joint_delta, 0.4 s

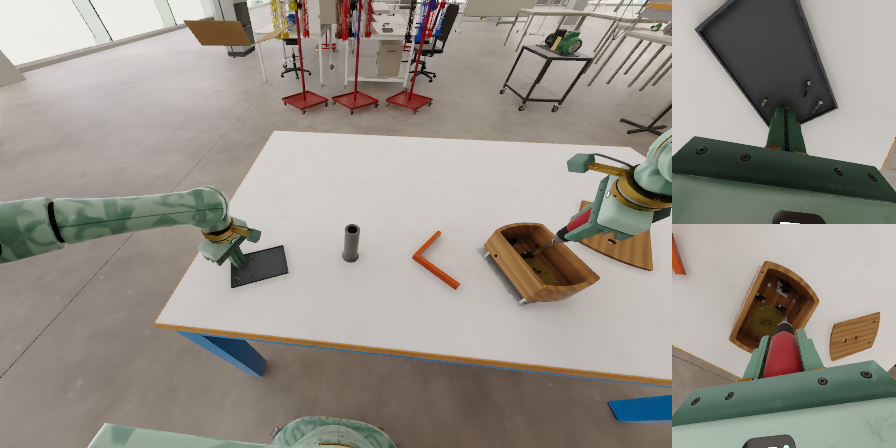R joints 75 72 -56 106 104 -111 5, 519 -447 961, 29 -16 -94, 82 -47 33, 35. L joints 88 55 -102 99 102 -81 142, 484 303 775, 0 0 -100, -94 33 0, 2. Torso joints 265. Base. Head 6 48. Camera 176 7 1298, 67 6 -74, 10 -100 0

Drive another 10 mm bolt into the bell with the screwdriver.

R503503502506500498503490 L499500500500499501499502 B500500500
